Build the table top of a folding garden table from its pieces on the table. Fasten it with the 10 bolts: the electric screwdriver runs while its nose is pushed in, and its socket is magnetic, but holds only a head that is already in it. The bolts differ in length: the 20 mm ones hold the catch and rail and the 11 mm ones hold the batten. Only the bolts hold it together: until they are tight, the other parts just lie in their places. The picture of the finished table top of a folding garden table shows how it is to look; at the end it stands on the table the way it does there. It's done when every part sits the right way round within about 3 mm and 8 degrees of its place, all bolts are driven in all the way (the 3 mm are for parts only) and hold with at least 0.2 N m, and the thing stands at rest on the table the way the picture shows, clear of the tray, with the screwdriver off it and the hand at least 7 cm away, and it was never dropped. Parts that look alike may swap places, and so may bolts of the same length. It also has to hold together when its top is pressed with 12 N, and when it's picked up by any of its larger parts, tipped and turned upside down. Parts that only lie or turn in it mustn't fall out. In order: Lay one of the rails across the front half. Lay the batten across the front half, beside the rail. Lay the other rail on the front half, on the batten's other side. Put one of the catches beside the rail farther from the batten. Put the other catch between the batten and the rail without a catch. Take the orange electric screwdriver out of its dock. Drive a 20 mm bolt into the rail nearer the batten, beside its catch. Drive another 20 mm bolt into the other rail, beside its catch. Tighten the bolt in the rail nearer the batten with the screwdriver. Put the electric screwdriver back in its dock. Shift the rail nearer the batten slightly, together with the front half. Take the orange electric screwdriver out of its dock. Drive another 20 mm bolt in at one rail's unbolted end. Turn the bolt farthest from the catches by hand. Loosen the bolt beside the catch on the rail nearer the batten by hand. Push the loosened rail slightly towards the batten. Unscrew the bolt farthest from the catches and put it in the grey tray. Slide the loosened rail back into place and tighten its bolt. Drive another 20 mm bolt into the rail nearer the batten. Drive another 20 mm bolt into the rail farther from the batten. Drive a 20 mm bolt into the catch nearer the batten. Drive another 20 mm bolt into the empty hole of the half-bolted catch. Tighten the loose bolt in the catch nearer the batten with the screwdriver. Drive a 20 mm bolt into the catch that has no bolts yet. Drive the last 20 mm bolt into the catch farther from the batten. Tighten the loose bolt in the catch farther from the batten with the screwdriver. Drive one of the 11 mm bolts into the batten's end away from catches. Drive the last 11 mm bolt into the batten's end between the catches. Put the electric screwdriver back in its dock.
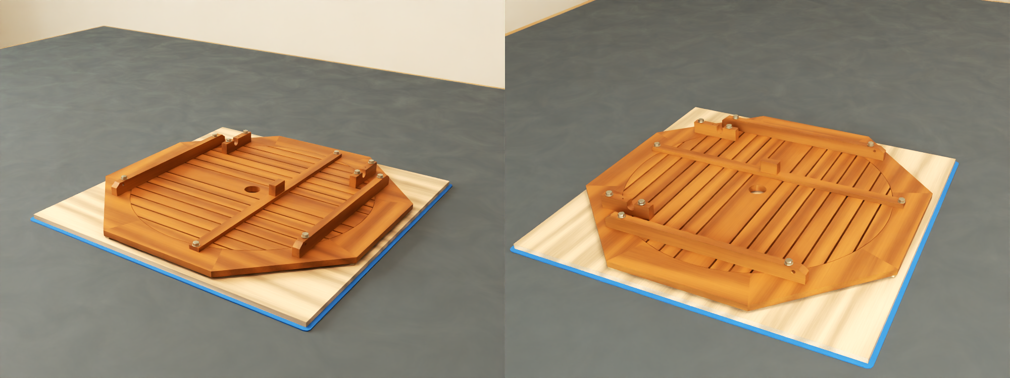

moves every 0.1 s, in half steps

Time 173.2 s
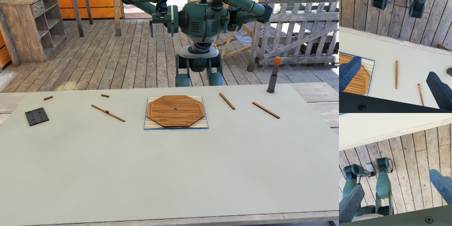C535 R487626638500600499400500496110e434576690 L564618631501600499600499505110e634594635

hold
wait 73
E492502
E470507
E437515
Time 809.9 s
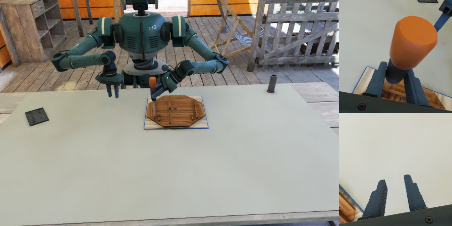C535 R423679551500600498404500529029e354638576 L477664529422561487483499599029e568651592

hold
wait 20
R496500500500502500500 L500496500
R486500499500506500500 L500490500
R470500499500510500500 L500474500
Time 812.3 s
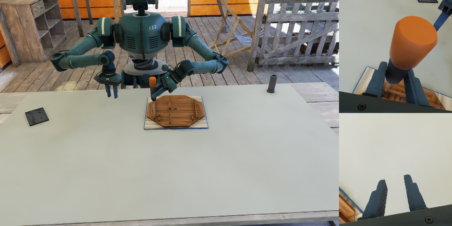C535 R421679550500600499405500532029e353638577 L477663529422561488483498599029e568651591

R450498498500516500500 L502452502
R432496495500522500500 L508440504500498498500
R418494492500528500500 L520434509502494496500
R412494492500530500500 L535438516504492494500
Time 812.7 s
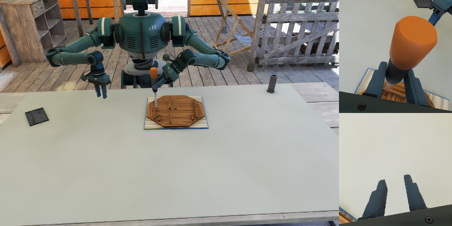C535 R405678549500600499413500549029e344636586 L480650530424563486480498598029e570645590

R410496492500530500500 L555446523504490492500
R410496490502530500500 L573456529504486490500
R408496488502530500500 L584466534506484492500
R408496488500530500500 L592474536506484492500
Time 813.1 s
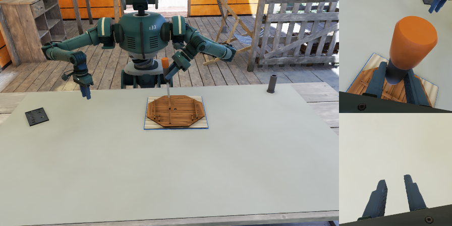C535 R385677547500600500426500567029e334631598 L496641537430568481470496595029e579638598

R408496490500530500500 L596480537506484492500
R412494492500530500500 L596484537504482492500
R422496492500526500500 L596488535504482492500
R436498493500522502500 L594490535504482494500
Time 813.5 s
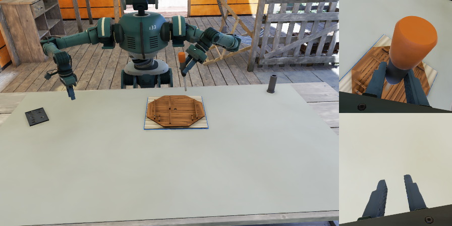C535 R367676545500600500442500581029e329627608 L517638545437573474457495590029e590630616

R456498496500516502500 L592492534504482496500
R474496499500510500500 L590494536504482496500
R488496499 L590494538502480496500
L588496538502480496500
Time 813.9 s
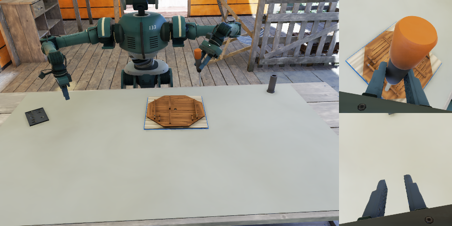C535 R362676545500600500447500585029e328626611 L537637553443575467444494582029e594616638

R500500500 L588498538502480496500
L590498536500478498500e480440587
L592498534500478498500
L592496534500480498500
